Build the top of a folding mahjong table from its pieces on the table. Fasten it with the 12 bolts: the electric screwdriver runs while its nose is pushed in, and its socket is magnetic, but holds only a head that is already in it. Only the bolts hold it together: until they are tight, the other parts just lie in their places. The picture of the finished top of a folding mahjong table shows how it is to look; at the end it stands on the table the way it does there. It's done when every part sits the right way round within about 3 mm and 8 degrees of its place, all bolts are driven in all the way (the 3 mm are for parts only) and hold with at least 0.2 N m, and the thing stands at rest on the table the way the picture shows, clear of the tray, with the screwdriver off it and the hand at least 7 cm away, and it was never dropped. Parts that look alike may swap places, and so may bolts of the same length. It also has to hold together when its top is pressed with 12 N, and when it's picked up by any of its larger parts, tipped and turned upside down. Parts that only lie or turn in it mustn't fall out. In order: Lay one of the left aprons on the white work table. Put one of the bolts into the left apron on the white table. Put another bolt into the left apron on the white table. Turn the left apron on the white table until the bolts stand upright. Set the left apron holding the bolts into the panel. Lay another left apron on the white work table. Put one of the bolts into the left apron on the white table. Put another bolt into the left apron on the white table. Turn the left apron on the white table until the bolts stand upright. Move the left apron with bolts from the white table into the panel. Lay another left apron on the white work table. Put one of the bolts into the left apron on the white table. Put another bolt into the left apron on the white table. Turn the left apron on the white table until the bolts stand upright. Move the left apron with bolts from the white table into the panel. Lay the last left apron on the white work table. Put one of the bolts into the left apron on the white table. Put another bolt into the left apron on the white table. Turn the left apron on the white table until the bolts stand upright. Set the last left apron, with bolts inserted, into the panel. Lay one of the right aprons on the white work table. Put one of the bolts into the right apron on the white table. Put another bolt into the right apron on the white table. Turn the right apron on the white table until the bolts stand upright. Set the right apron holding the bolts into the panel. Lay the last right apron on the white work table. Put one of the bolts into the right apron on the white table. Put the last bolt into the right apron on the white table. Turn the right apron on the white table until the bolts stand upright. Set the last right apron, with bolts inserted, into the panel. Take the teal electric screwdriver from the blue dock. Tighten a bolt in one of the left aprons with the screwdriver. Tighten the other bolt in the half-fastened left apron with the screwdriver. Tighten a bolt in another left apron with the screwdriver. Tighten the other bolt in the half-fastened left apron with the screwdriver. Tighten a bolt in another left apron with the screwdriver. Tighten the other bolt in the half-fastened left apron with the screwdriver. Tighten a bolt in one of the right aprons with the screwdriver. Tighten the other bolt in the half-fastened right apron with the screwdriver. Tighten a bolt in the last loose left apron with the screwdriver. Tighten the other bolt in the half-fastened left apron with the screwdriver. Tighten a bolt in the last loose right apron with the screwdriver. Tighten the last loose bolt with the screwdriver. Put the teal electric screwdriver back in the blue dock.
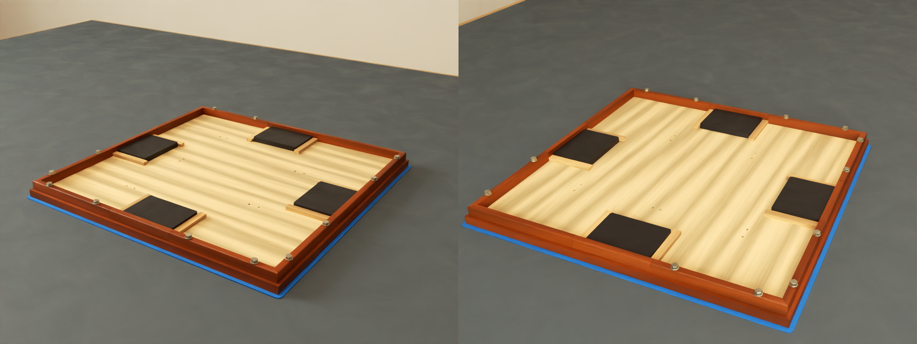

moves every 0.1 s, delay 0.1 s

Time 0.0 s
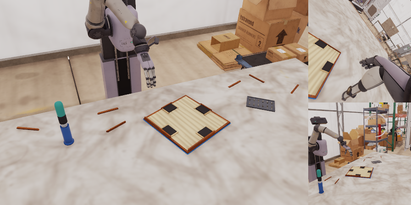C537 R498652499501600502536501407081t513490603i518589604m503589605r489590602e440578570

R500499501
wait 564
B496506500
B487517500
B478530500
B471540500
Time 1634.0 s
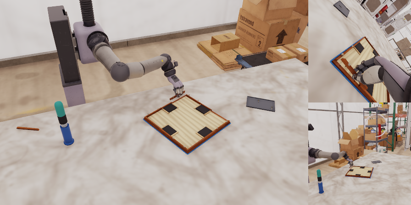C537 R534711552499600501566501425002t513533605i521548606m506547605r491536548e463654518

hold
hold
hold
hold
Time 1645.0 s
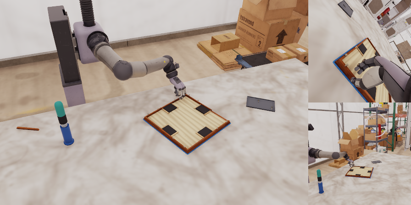C537 R536712553497600499569501427019t513524604i520555605m505555605r491533555e466653519

R499484501
R499488501
hold
hold
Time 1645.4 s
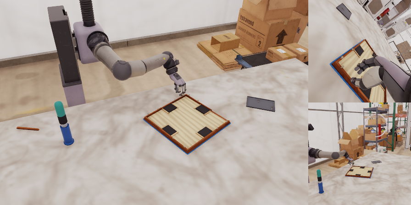C537 R536707553497600499569501427019t513524604i520555605m505555605r491533555e465653519

hold
hold
hold
R500499501
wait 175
Rt500497501i500505501m500497498
Rt500486502i498516502m499487488
Rt500475501i495527501m499483474
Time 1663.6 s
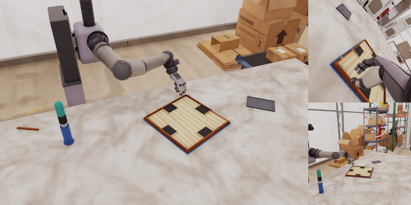C537 R536707553497600499569501427021t512522605i520558606m505553603r491533555e466653519

Rt500471498i495527498m500485467
Rt500478497i495518496m501494474
Rm501499484
Ri498503499
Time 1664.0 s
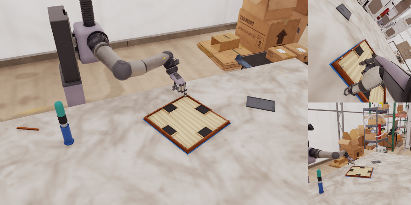C537 R536707553497600499569501427054t512494604i515586605m505536570r491533555e466653519

Rm500501496
hold
hold
hold
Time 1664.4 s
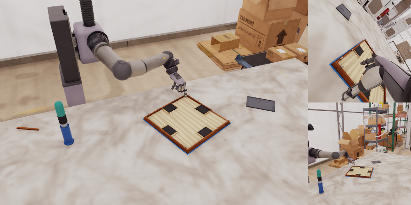C537 R536707553497600499569501427061t512489603i513589604m505537562r491533555e466653519

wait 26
R499497500
R499492500
R499484501
R500472501
R500461501
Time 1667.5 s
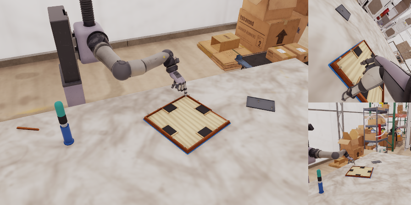C537 R536704552497600499569501427061t512489603i513589604m505537562r491533555e465653519

R500453500
R499451500
R499450501
R499453501
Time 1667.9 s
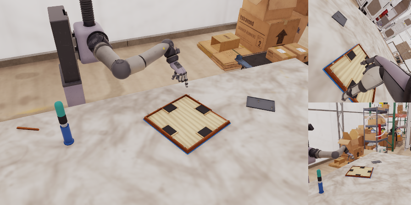C537 R536686552497600499569501428061t512489603i513589604m505537562r491533555e465651519

R499458502
R499466501
R499475501
R500484501
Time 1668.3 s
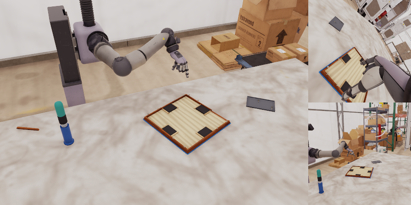C537 R536674552497600499569501428061t512489603i513589604m505537562r491533555e466648520

hold
hold
hold
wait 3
B497500500
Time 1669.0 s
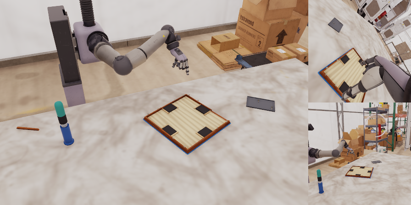C537 R536672553497600499569501428061t512489603i513589604m505537562r491533555e467647520

B492500500
B484500500
B477500500
R497498500500500500500 B469500500
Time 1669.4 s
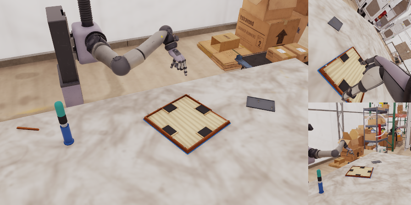C537 R532672551497600498569501428061t512489603i513589604m505537562r491533555e464647519

B463500500
B456500500
B451500500
B445501500
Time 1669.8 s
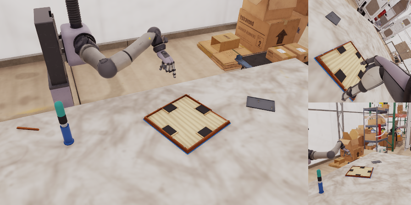C537 R517672545496600498569501428061t512489603i513589604m505537562r491533555e450647513

B441501500
B436500500
B433500500
B430500500
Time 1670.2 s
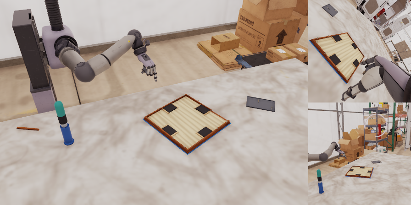C537 R493672536497600498569501428061t512489603i513589604m505537562r491533555e427647505

B427500500
B426500500
B425501500
B425501500
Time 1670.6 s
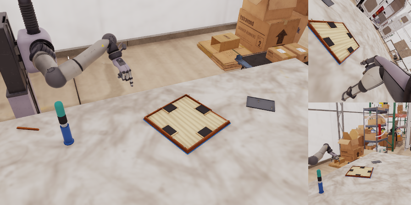C537 R460672523497600499569501428061t512489603i513589604m505537562r491533555e391647491

B426500500
B428500500
B429500500
B432500500
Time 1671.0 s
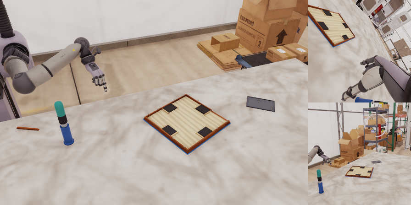C537 R435672513497600499569501428061t512489603i513589604m505537562r491533555e370647482

B436500500
B440501500
B445501500
B451500500
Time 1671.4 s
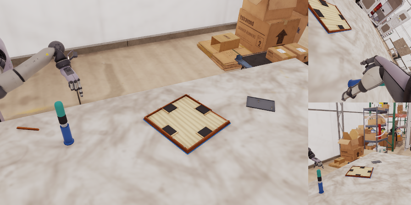C537 R410672504497600499569501428061t512489603i513589604m505537562r491533555e344647472

B456500500
B462500500
B469500500
B477500500
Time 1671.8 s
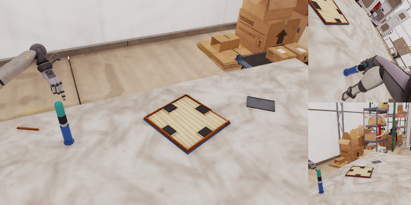C537 R392672497497600499569501428061t512489603i513589604m505537562r491533555e323647464

B484500500
B491500500
hold
hold
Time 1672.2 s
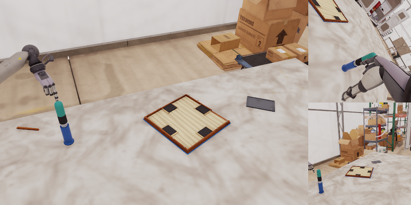C537 R388672495497600499569501428061t512489603i513589604m505537562r491533555e319647463

hold
hold
hold
hold
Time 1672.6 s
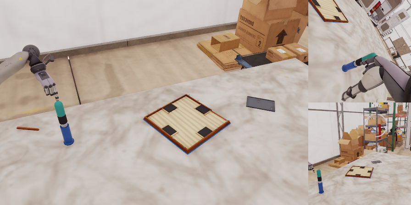C537 R388672495497600498569501428061t512489603i513589604m505537562r491533555e319647463

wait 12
R499500501500499500500t500504501i499496501
R498502500500495500500t500509500i499490498
R496507500500490500500t500512495i500489495
R493514499500480500500t500514489i500487487
